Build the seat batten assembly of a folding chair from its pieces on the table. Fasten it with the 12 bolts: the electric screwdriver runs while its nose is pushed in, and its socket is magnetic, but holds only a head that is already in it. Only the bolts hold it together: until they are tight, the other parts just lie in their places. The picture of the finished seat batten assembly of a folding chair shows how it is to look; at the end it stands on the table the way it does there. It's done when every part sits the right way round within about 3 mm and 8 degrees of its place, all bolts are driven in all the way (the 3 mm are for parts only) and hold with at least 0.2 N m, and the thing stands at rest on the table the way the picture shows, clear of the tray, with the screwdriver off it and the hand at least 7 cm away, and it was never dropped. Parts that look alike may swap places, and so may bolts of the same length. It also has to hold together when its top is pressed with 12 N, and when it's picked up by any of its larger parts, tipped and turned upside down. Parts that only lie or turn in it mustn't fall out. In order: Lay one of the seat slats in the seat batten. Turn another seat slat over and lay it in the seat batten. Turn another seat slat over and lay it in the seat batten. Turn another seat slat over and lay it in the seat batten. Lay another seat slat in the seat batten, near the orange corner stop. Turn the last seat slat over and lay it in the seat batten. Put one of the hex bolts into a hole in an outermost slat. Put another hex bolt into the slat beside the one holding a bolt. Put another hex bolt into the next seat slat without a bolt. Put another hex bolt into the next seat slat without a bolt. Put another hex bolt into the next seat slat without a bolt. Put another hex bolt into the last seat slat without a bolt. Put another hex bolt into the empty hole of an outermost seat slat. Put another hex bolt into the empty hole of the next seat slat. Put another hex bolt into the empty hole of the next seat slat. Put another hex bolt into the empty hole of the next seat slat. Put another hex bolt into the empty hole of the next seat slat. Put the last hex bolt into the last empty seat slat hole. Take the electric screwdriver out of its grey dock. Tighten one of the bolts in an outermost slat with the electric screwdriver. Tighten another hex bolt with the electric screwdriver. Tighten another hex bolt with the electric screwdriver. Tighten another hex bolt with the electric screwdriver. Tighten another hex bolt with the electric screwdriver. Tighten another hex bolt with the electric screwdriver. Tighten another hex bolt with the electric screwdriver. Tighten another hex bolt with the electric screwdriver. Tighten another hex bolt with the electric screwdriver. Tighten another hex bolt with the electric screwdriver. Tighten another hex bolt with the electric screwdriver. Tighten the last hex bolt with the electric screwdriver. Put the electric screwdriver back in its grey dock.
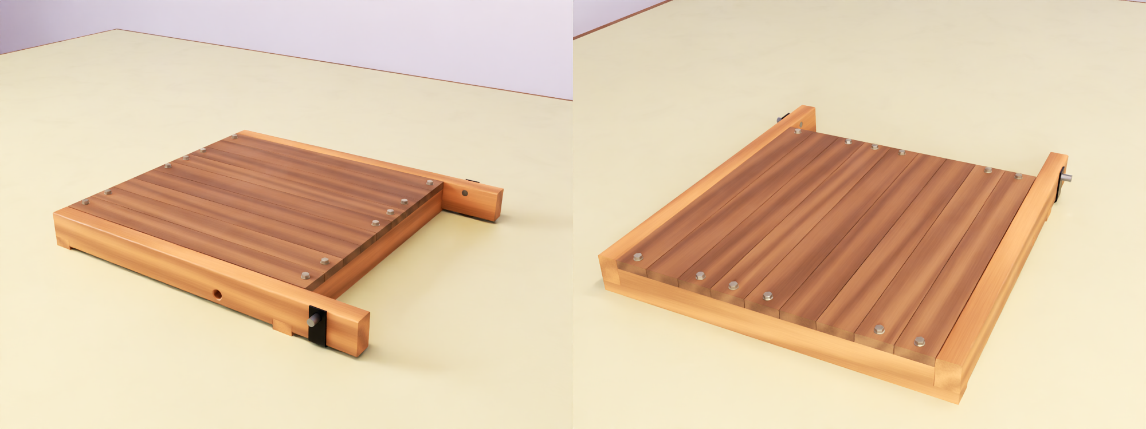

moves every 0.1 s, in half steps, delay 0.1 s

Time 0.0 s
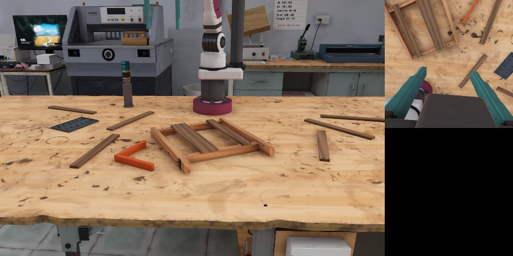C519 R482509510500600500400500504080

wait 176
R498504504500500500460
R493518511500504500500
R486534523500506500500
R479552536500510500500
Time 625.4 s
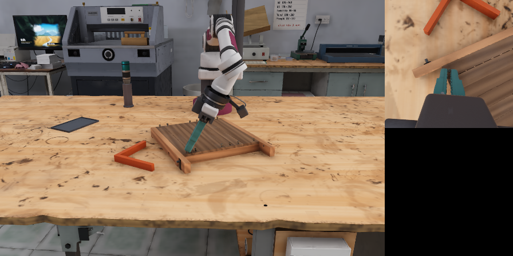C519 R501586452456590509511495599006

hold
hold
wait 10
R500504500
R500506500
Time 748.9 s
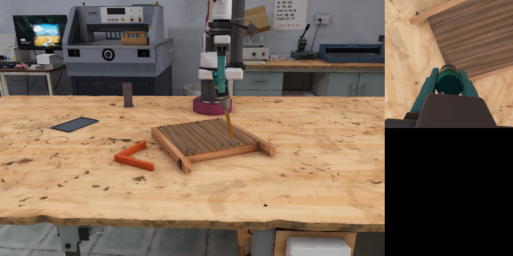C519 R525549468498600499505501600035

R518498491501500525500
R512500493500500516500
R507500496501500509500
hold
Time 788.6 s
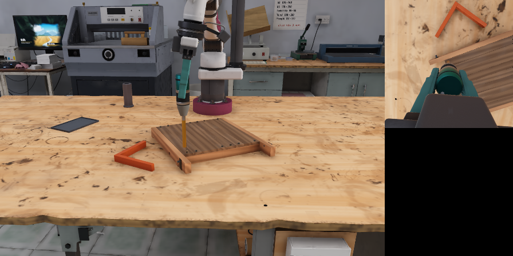C519 R498549452484599501504500600035

R509502499
R507504500
R503506501
R500508500
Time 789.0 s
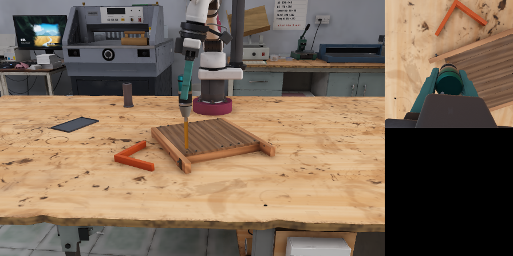C519 R499550452484599501504500600035

R500508500
R500506500
R500506500
R500510500
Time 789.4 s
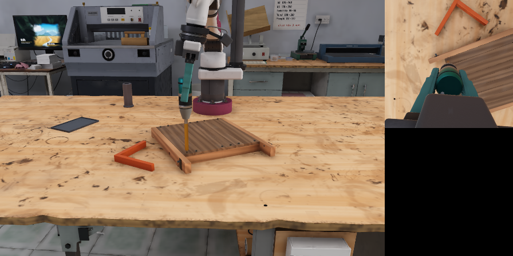C519 R499551452484599501504500600035

R500510500
R500510500
R500512500
R500512500
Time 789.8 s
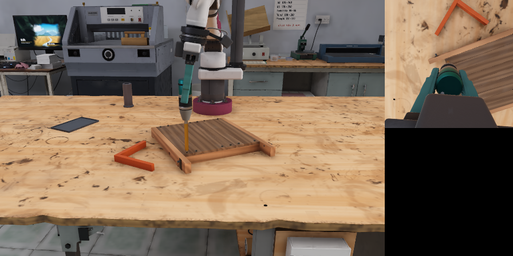C519 R499552452484599500504500600035

R500512500
hold
hold
R500510500
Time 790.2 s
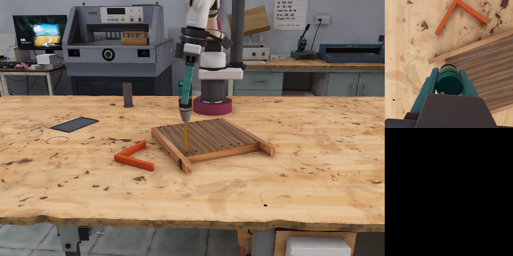C519 R499553452484599500504500600035

hold
hold
hold
hold
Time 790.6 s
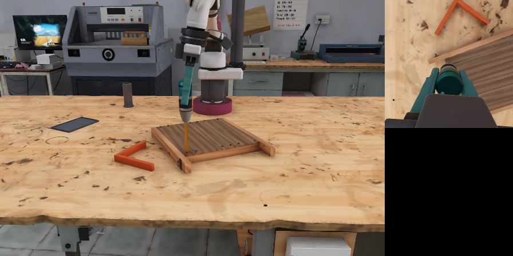C519 R499553452484599500504500600035

hold
R500510500
hold
hold
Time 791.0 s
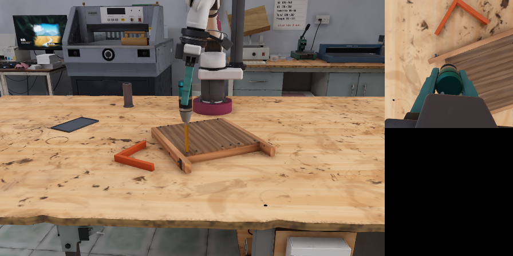C519 R499553452484599501504500600035

hold
hold
hold
hold
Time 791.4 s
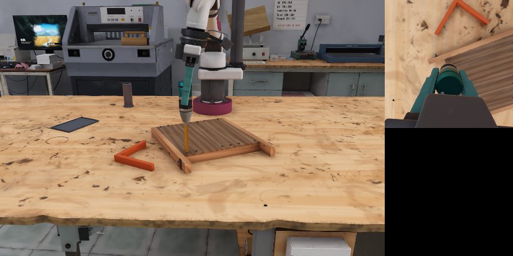C519 R499553452484599501504500600035

R500510500
hold
hold
hold
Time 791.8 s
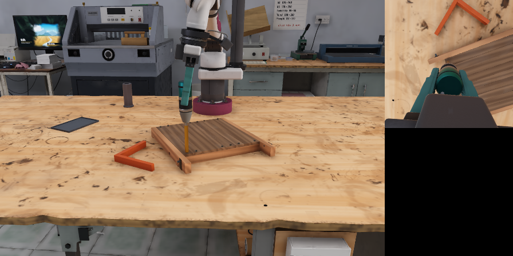C519 R499553452484599501504500600035

hold
hold
hold
R500510500
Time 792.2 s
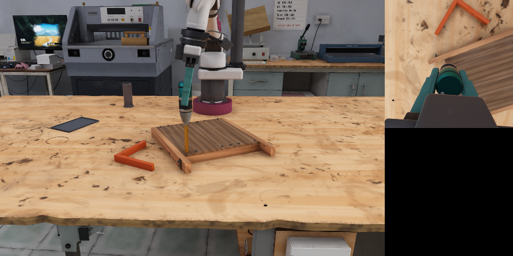C519 R499554452484599501504500600035

hold
hold
hold
hold
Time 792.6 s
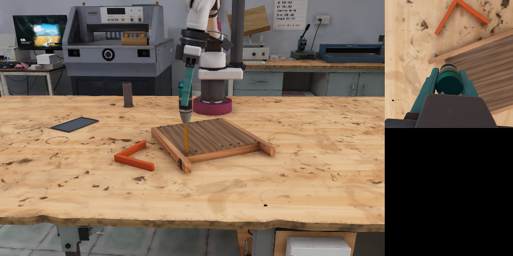C519 R499554452484599501504500600035

hold
R500510500
hold
hold
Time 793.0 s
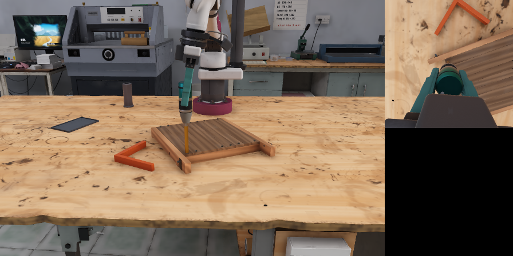C519 R499554452484599501504500600035

hold
hold
R498510501
hold
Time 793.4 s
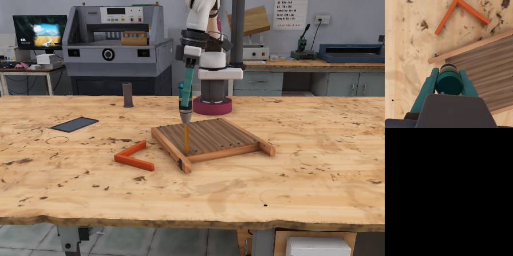C519 R499554452484599500503500600035

hold
R500510500
hold
hold
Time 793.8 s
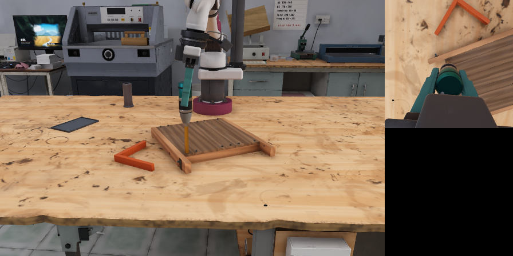C519 R499554452484599500504500600035

hold
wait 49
R500508500
R503500498501500502500
R510494497501500506500
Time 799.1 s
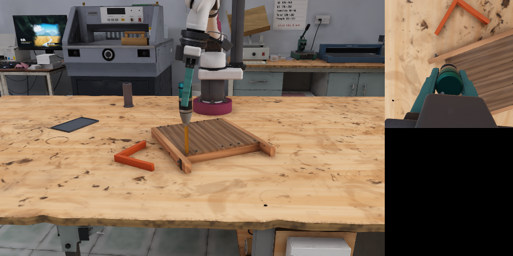C519 R499554452484599500504500600035

R521498497502500515500
R532500495503500521500
R536502495503500524500
R536502495503500524500
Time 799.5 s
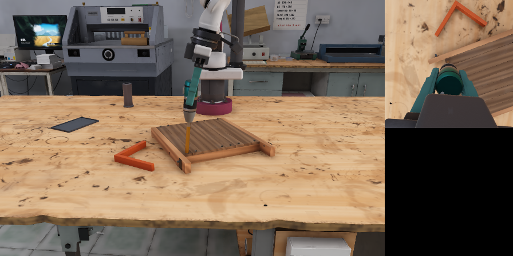C519 R503553452473596503504499600035

R536504495503500524500
R536506495503500524500
R535506496502500522500
R527502495502500520500
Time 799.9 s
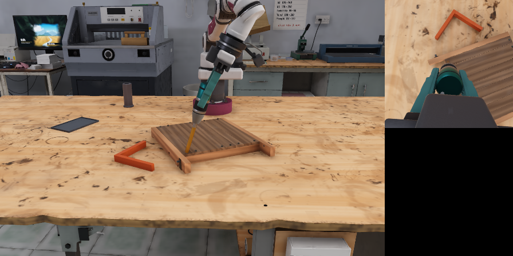C519 R511554451454589505505497600035

R519494496501500513500
R507484500
R492478507498498497500
R477478516498498489500
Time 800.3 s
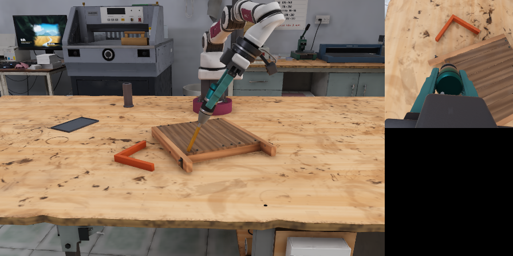C519 R514553450445584506506497600035

R451474534500500484500
R430470551500502484500
R419474563500502488500
R416478569500502493500
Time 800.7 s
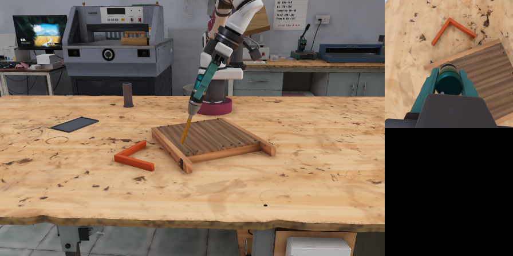C519 R505548457454589504505498600035

R416482574501500495500
R420482576500500496500
R422482577501502497500
R423484581502502496500
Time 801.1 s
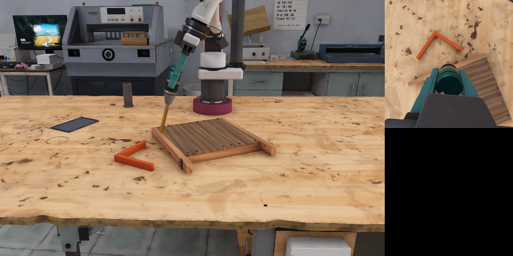C519 R488545471459591503504499600035

R424484583501500495500
R428482585501500495500
R430482586502500496500
R432482590502502496500
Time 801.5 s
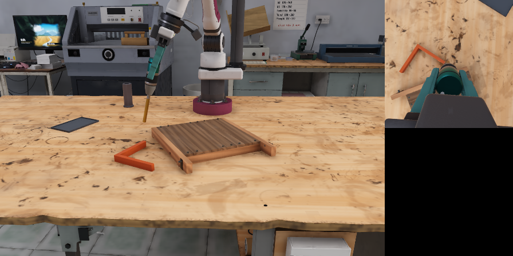C519 R472542488462593502504499600035

R436482592502502496500
R439482593502500496500
R440482594501500495500
R444484597
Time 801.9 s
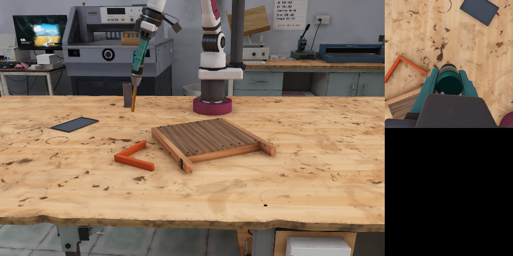C519 R458539507466594502504499600035

R446484597502500496500
R449482601502500496500
R451482602501502495500
R456482601501502495500
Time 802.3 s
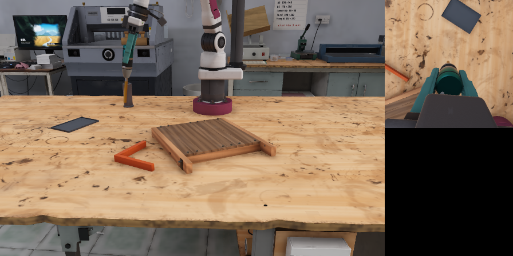C519 R447536528470595502504500600035

R459482604502500496500
R462482607502500496500
R464482608502500496500
R469482607501500495500
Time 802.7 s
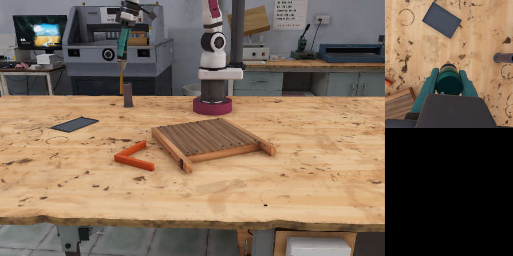C519 R439532549474597501504500600035

R472482608501500495500
R474482609503500493500
R477484609504500495500
R482482611502500496500
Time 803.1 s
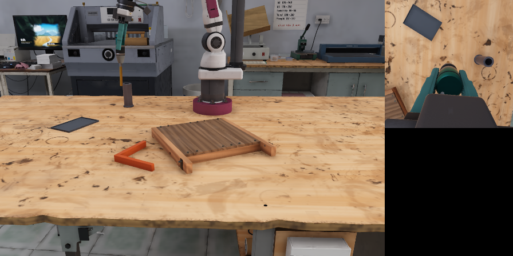C519 R433529572478598500504501600035

R485482611501500495500
R489486607502500492500
R493504597
R496522579502500496500
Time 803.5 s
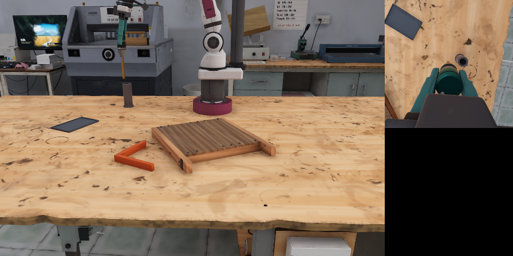C519 R430526594483599500504501600035

R497532546
R499536517
R499544503
R500552500
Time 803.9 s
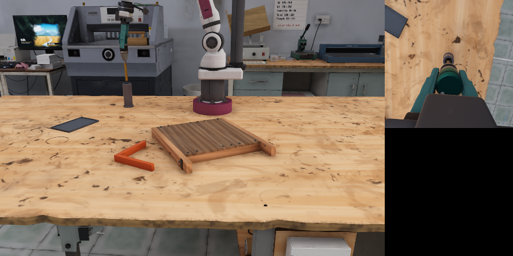C519 R429532605484599500504500600035

R500558500
R500560500
R500562500
R500558500
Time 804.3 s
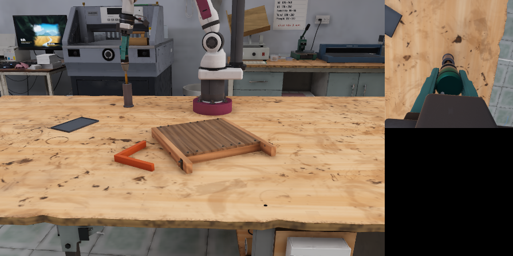C519 R429545605484599501504500600035

R502550499
R502540499
R500528500
R500520500
